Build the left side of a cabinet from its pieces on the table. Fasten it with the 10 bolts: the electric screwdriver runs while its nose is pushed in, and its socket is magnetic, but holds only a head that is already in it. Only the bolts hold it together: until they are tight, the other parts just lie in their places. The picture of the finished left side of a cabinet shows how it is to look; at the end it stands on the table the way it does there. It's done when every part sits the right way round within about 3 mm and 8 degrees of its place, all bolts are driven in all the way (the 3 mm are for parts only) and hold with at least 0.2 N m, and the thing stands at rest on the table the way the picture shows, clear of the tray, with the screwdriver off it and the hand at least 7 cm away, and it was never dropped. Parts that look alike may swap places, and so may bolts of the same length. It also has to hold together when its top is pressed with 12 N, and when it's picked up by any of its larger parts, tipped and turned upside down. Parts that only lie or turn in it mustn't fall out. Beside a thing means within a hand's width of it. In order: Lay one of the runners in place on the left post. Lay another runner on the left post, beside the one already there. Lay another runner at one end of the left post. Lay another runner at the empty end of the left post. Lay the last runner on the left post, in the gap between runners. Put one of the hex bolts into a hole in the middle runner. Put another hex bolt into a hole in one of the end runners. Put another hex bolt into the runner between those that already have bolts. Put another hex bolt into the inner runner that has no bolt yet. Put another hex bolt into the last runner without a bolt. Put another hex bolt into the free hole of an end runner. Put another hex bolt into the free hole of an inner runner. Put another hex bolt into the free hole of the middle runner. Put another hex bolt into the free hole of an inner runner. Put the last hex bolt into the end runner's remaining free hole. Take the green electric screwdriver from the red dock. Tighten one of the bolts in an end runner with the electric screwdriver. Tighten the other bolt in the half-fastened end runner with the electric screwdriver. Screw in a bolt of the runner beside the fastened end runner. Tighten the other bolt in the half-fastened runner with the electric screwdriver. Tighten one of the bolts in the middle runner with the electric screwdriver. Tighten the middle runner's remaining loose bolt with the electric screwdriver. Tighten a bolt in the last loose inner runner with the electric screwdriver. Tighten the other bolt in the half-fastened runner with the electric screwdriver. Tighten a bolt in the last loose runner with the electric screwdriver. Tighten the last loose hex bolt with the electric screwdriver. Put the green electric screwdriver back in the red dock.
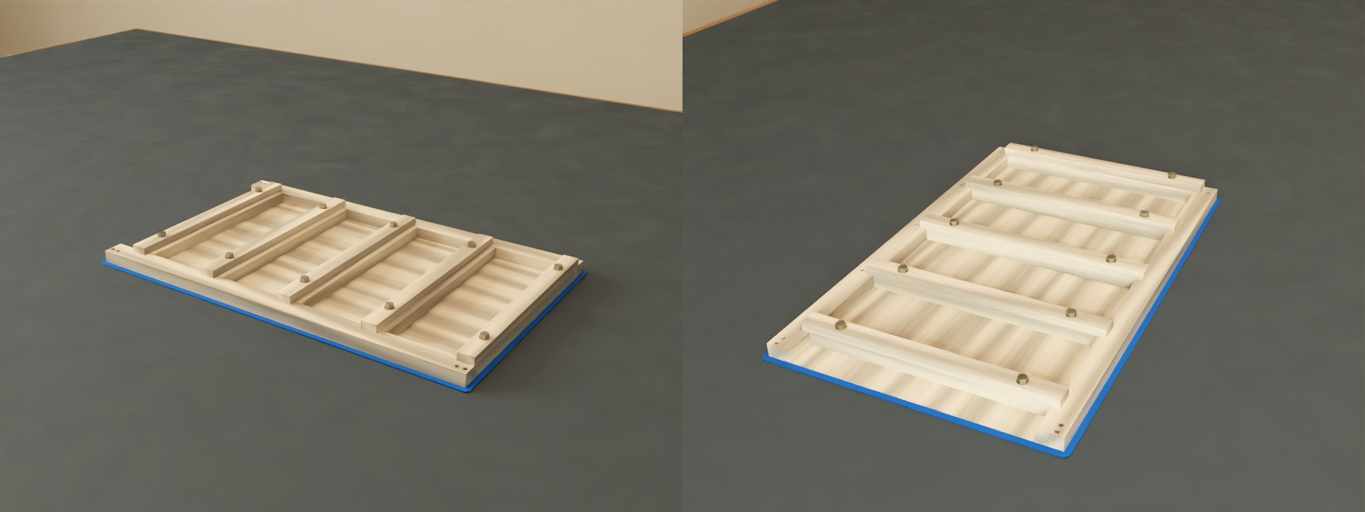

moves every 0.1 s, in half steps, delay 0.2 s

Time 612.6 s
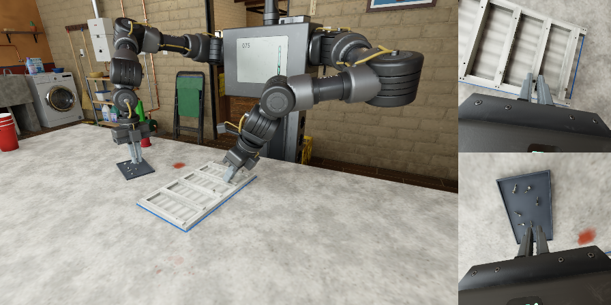C523 R416588442500600500577500564007e410487495 L496590411458586528556501583011e585517385

L542438488507500510500
L554434486509500511500
L558434484510500513500
R500498500 L551444486509500511500
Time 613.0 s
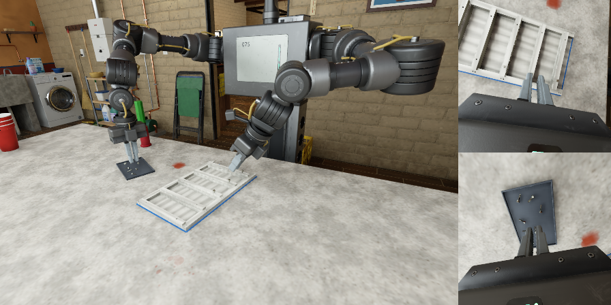C523 R413588444500600500579500562007e408488498 L502579409454583530556501583011e593512384

L538460490507500510500
L523474494
hold
hold
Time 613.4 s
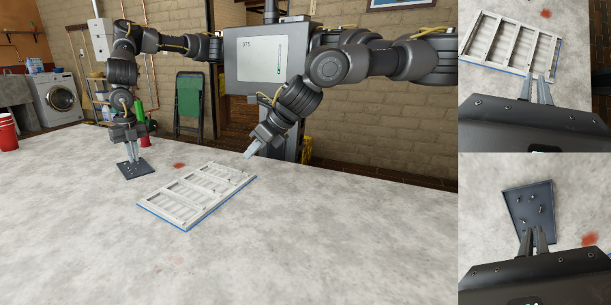C523 R414588444500600500579500562007e407488498 L511569407448578534556501583011e608508385

hold
hold
hold
hold
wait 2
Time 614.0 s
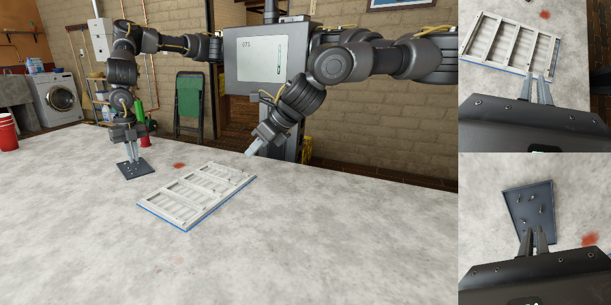C523 R413588444500600500579500562007e408488498 L512568407448578535556500583011e610508385

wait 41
R500506500500502500500
R501516499500504500500
R501526499500504500500
R504534499500504500500
R503532500
R501522499500502500500
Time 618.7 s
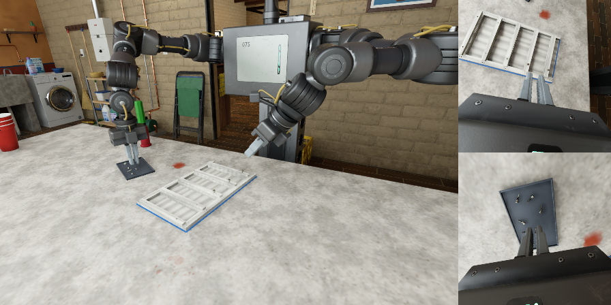C523 R414591444500600500580500560007e408490497 L512568407448578535556500583011e610508385

R500512500
hold
hold
R500504500500500500493
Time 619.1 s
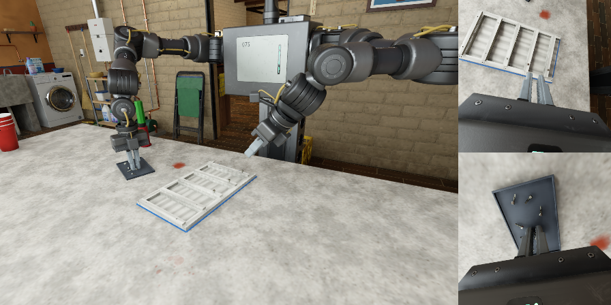C523 R414595444500600500581500559007e408493496 L512568407448578535556500583011e610508385

hold
hold
hold
hold
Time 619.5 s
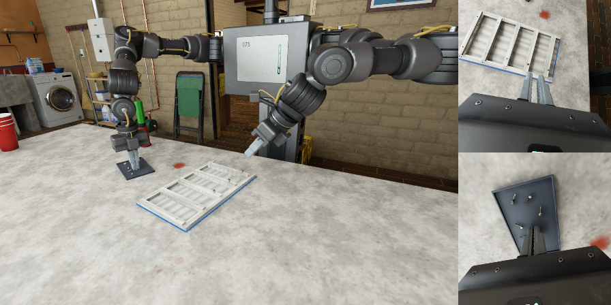C523 R414595444500600500581500559001e408493496 L512568407448578535556500583011e610508385

hold
hold
hold
hold
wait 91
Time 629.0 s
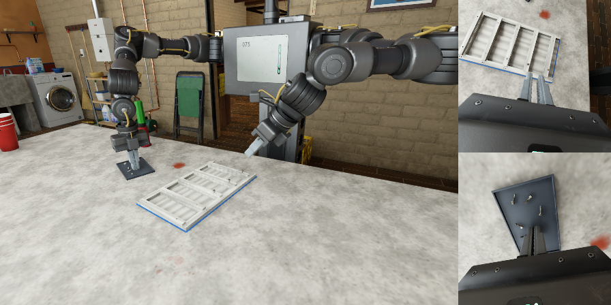C523 R414595444500600500581500559002e408493496 L512568407448578535556500583011e610508385

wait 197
R499500501 L496500501501500501500
R500492500 L483500511503500503500
R507482499497498497500 L465500521503500506500
R525470497491494489500 L438498537504500510500
R545466497484490476500 L417498550509500514500
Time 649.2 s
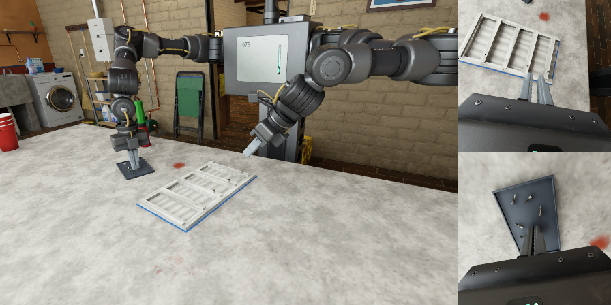C523 R414594443500600500581500559002e408493496 L510568408447577536556500583011e610508385

R568468494476486465500 L403498559510500515500e428528496
R585470491469482458500 L399498560510500515500
R595472490463480455500 L397498561510500515500
R599472491460478455500 L399498563510500515500
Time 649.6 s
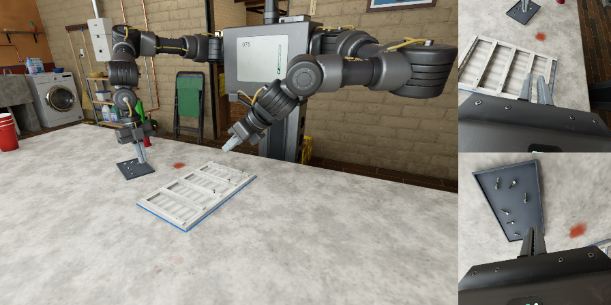C523 R424588442517598488576494565002e403491503 L493568418441570540556500583011e599513385

R600472490457480455500 L401498560510500515500
R598470490457482455500 L407500554509498514500
R590470491457484458500 L424508546507498513500e438532517
R581472492460486463500 L442514536
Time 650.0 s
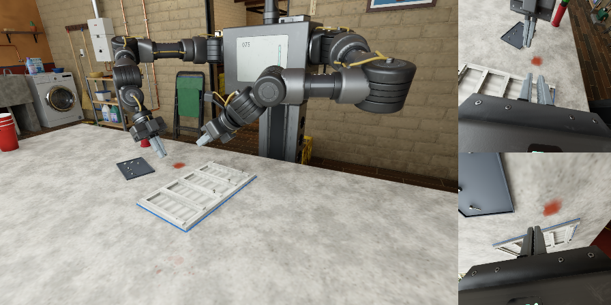C523 R444583440547582468564493577002e396499517 L473567430434561545556500583011e582521386

R562478494469490472500 L463514523501500504500
R541484496480494483500 L480510511
R523492497
R510498499496500496500
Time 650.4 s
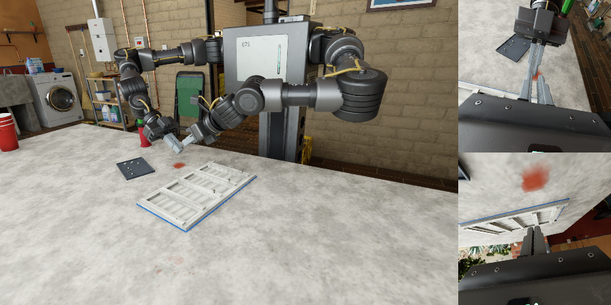C523 R458578439566560456556499583002e394510525 L462570437431556546556500583011e571526389

R503500500499500499500
R499500501
hold
hold
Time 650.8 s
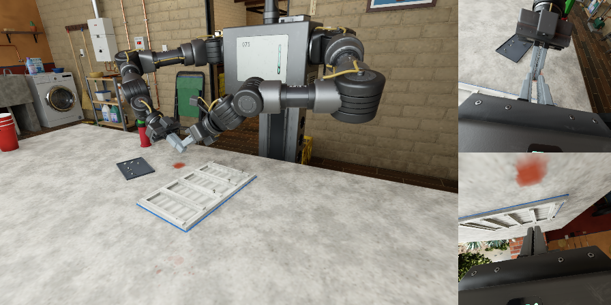C523 R460577438568557454556500583002e394512526 L462570437431556546556501583011e571526390

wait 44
L499502501
L494506506
L492510509
L490510510
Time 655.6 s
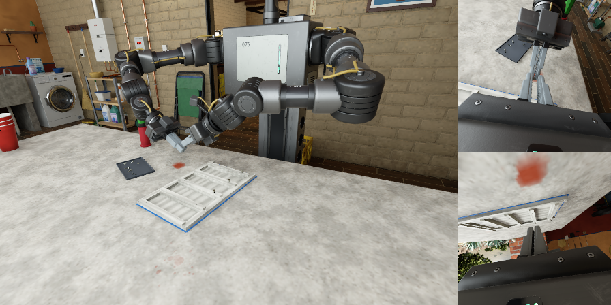C523 R460577438568557454556500583002e394512526 L462570437431556546556501583011e570527390

L490510507
L493506504
hold
L499500501
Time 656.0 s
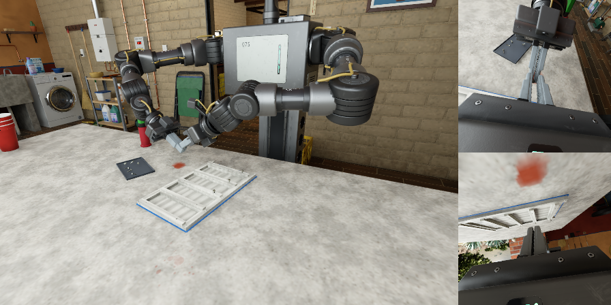C523 R460577438568557454556500583002e394512526 L460572439431556546556501583011e568528391

L500500500500500500489
hold
hold
hold
hold
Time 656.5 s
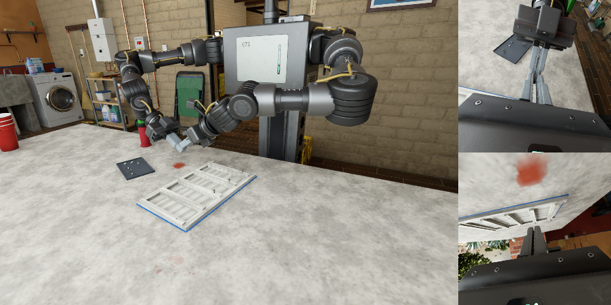C523 R460577438568557454556500583002e394512526 L460572439431556546556501583006e568528391

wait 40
R500500500500500500515
R500500500500500500507
hold
hold
hold
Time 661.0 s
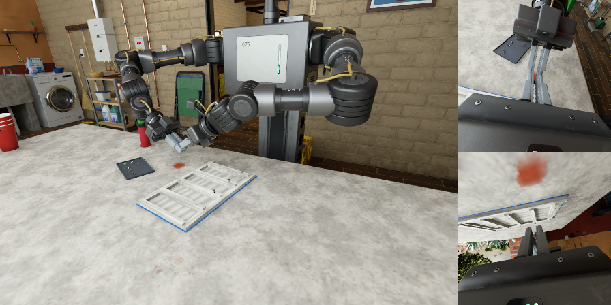C523 R460577438568557454556500583015e394512526 L460572439431556546556501583006e568528391

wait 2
R496496504 L503500497
R487492507501500501500 L507498493499500499500
R469492514509504506500 L513500476497500494500
R449496523518508513500e494458511 L517504455494500492500
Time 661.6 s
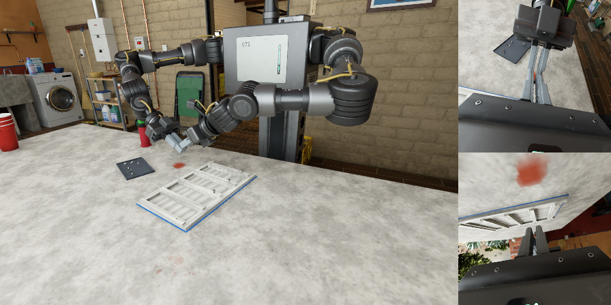C523 R460577438568557455556500583007e394512526 L460572439431556546556501583006e568528391

R432508529533514521500 L521510428491500486500
R420518530544520529500 L525516409489500483500
R411530533548524534500 L526522399489500480500
R405530533548526539500 L526520397486500480500
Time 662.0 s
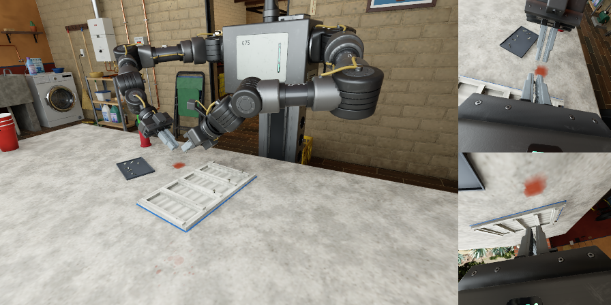C523 R450576443561568459560495580007e393505529 L463573430435562544556501583006e570523390

R404530534547530541500e518446453 L525520395484500479500
R405526533544532544500 L525520398486500480500
R407526532541532544500 L528522398487498479500
R411522530537530542500 L529520399487498479500
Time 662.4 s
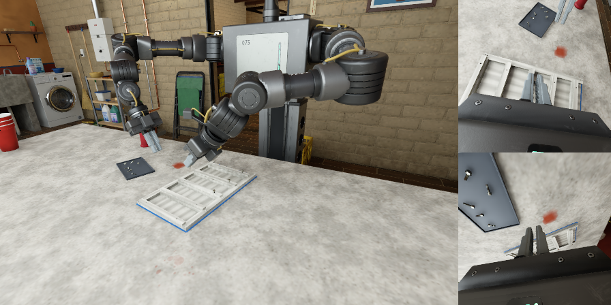C523 R432582449536590476575488564007e394495522 L468578410444573538556501583006e569515388

R431520524530524535500 L524524414487500482500
R451514516520516525500 L518528431489500486500
R472508509510510515500 L511528455493500490500
L507522476
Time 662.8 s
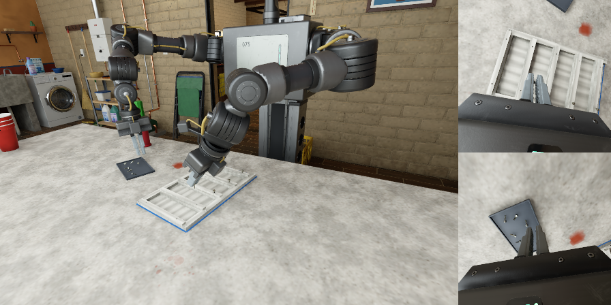C523 R415587456507600495589496545007e399489512 L473582390454583531556500583006e563509389

L503512494
hold
L500500500
hold
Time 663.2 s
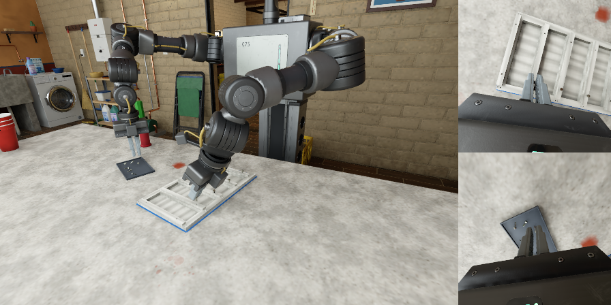C523 R412588457500600500591500541007e400489509 L475587384458586529556500583006e559509390

L500500500499500499500
L500500500
hold
hold
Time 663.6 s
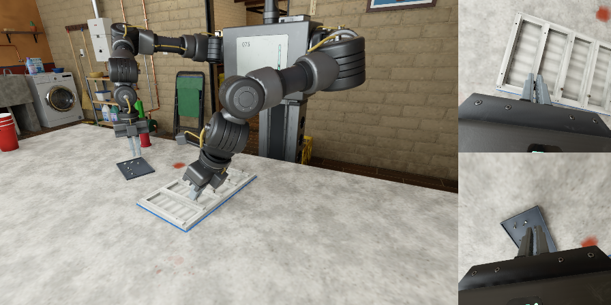C523 R412588457500600500591500541007e400489509 L475587384458586528556500583006e559509390

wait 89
R500500500
R500508500 L501504501
R500520500 L503506500
R501532499 L503508500
R501536499500502500500 L500508500
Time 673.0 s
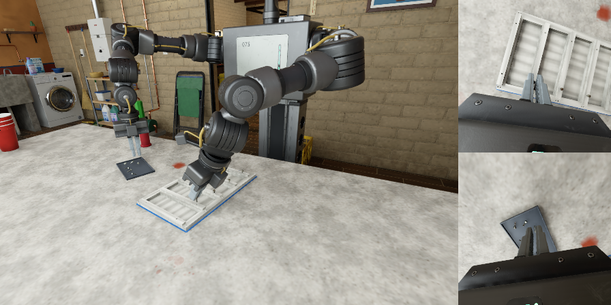C523 R412588457500600500591500541007e400489509 L475587384458587528556500583006e559509390

R500530500 L499506499
R499520501 L497504500
hold
L500502503
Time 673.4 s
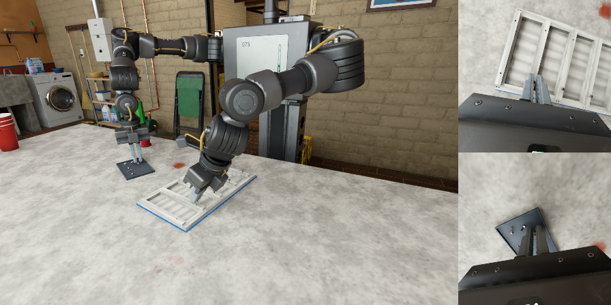C523 R412595456500600500591500541007e401494508 L475589384458586528556500583006e559510391

L499502501
hold
L499504501
L500504500
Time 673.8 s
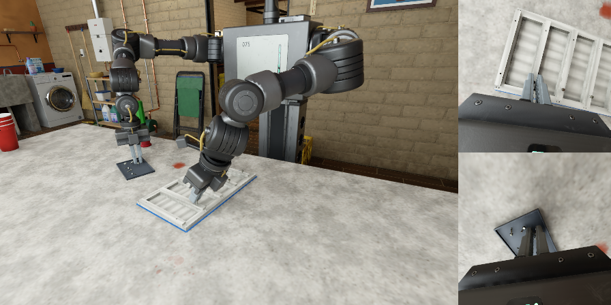C523 R412595456500600500591500541007e401494508 L475589384458586528556500583006e559511391

R500502500500500500492 L500504500
hold
hold
hold
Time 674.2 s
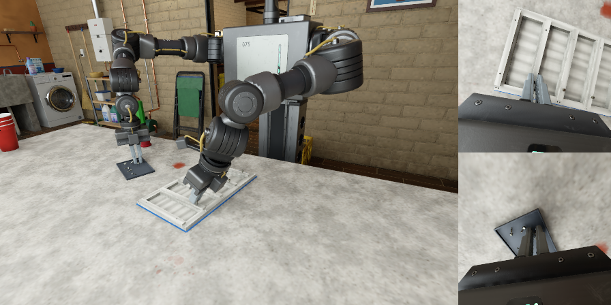C523 R412595456500600500591500541007e401494508 L475589384458586528556500583006e558511391

hold
hold
hold
hold
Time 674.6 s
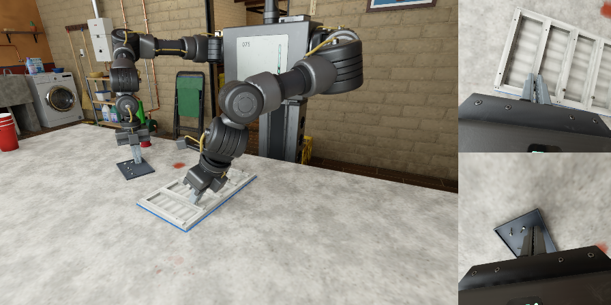C523 R412595456500600500591500541001e401494508 L475590384458586528556500583006e558511391

hold
hold
hold
hold
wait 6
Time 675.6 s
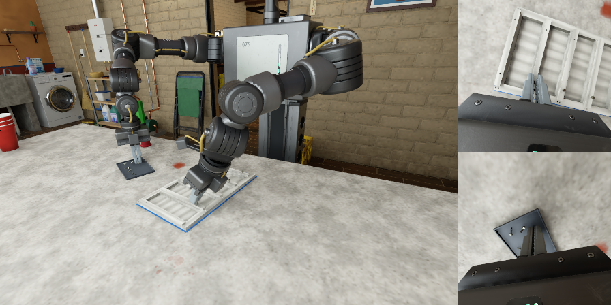C523 R412595456500600500591500541002e401494508 L475590384458586528556500583006e558511391

hold
hold
hold
hold
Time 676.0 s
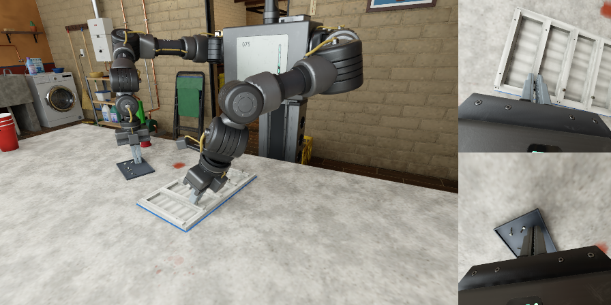C523 R412595456500600500591500541002e401494508 L475590384458586528556500583006e558511391

hold
hold
hold
hold
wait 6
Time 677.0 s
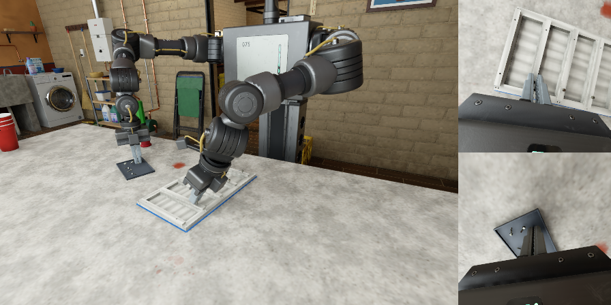C523 R412595456500600500591500541002e401494508 L475590384458586528556500583006e558511391

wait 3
L500504500
L500508500500500500515
L500506500500500500505
hold
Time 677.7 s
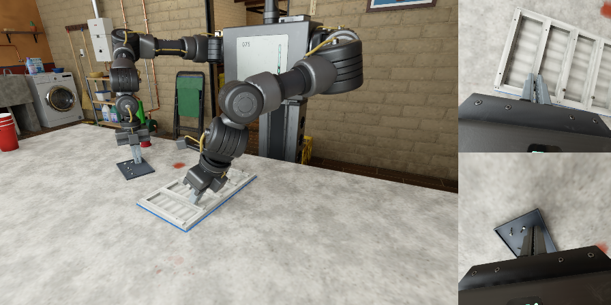C523 R412595456500600500591500541002e401494508 L475590384458586528556500583006e558511391

hold
hold
R500494500
R507484499497498497500
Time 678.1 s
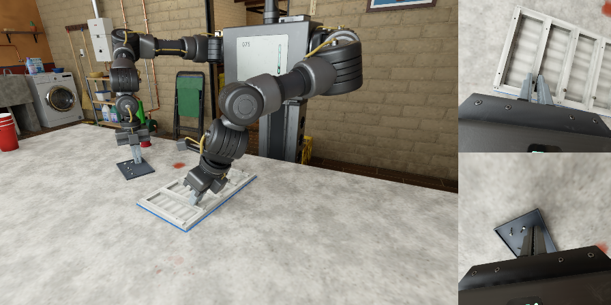C523 R412595456500600500591500541002e401494508 L475590384458586528556500583011e558512391

R525470491491492489500 L500492500
R547464484486484480500 L500480503e507482496
R573468474477476469500e483496537 L497466517501500504500
R593472468469470461500 L495458537506500508500
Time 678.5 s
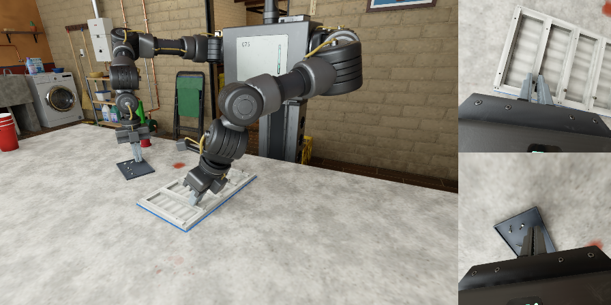C523 R414593456503600497590498543002e400493510 L475590384458586528556500583011e558511391

R600470461460470458500 L488456564510500515500
R600472464456470456500 L484462588513500518500
R600472461453470456500 L479462603516500521500
R597470461452470461500 L481462608516500524500
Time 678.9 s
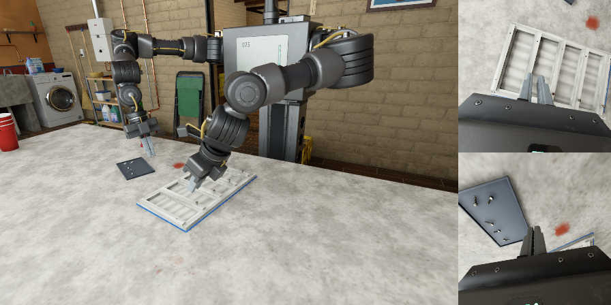C523 R430587449528594481579489560002e396494517 L473583391454583531556501583011e564509389

R595472464452474464500 L481462610516500524500
R588472468453478468500e496554518 L481460610516500524500
R565478477463484475500 L478464608517502523500
R541486484474490483500 L478470602516502521500
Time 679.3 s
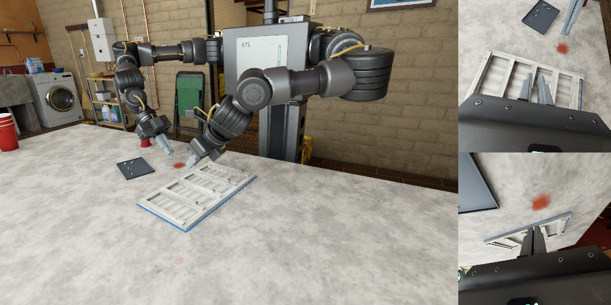C523 R450581442556574462563492578002e394505524 L470575412442572538556501583011e572516387

R521494493487496490500 L475484585511500517500
R508498497 L473496564509500511500
R503500500499500499500 L478506537504500507500
R500500500 L485508518
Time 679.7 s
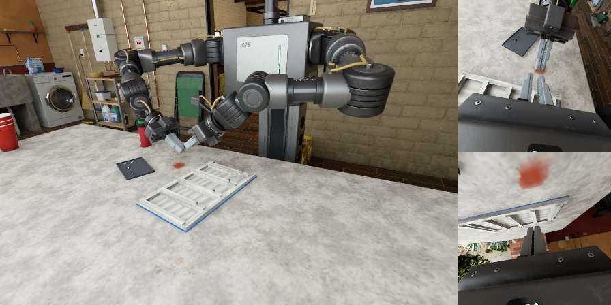C523 R459578438568558455556500583002e394511526 L465569432433559545556500583011e573524388

hold
hold
L500500500
hold
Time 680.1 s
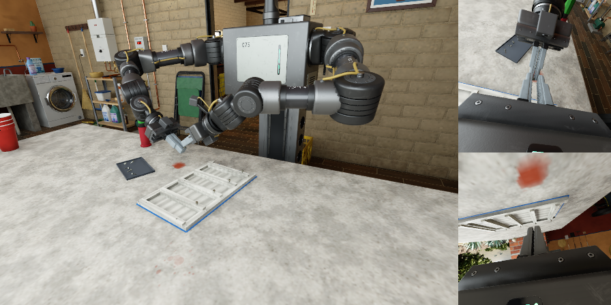C523 R460578438568557454556500583002e394512526 L462570437431556546556500583011e570528390

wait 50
L499502501
L496508504
L493512507501500501500
L490512507
L492510506
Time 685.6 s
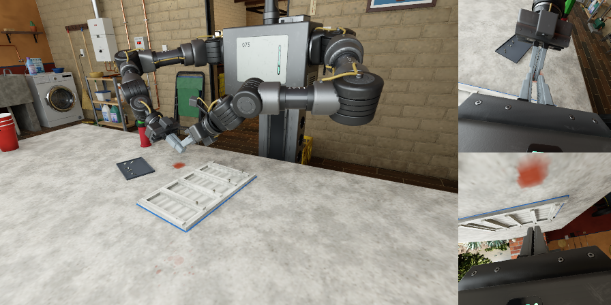C523 R460578438568557454556500583002e394512526 L461571438431556546556501583011e570528390

L493506504
hold
hold
L500500500500500500489
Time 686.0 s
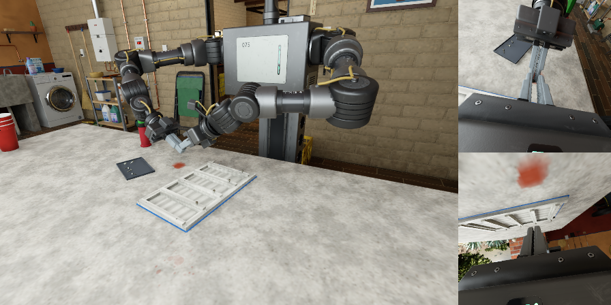C523 R459578438568557454556500583002e394512526 L460573439431555546556500583011e568530391

hold
hold
hold
hold
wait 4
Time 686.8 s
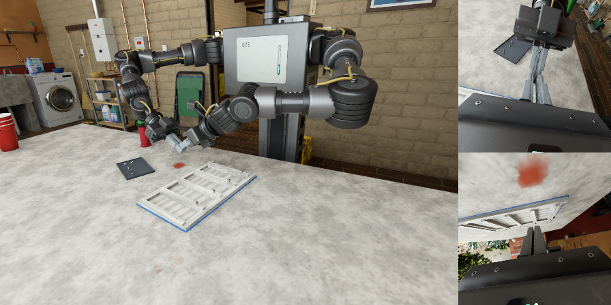C523 R460578438568557455556500583002e394512526 L459573439431555546556500583006e568530391

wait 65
R500500500500500500514
R500500500500500500507
hold
hold
hold
hold
